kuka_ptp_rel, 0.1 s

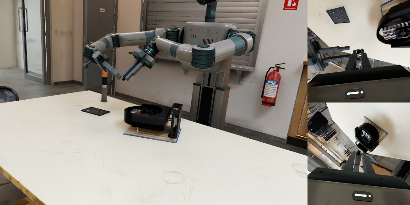R joints 71 66 -83 93 -29 60 51, 581 -257 255, 2 92 -39, -77 -23 -59, 27. L joints 79 -2 -87 111 -145 93 -64, 566 -206 254, 64 -28 -71, -1 93 -37, 17. Torso joints 733. Base. Camera 1547 690 475, -79 -56 -26, -60 80 8

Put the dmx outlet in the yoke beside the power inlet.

R: PTP_REL {A1 0.57, A2 0.08, A3 -0.15, A4 0.15, A5 -1.09, A6 0.47, A7 -0.09}
L: PTP_REL {A1 -0.27, A2 0.18, A3 0.49, A4 0.17, A5 0.48, A6 0.57, A7 0.77}
L: GRIP(0.0)
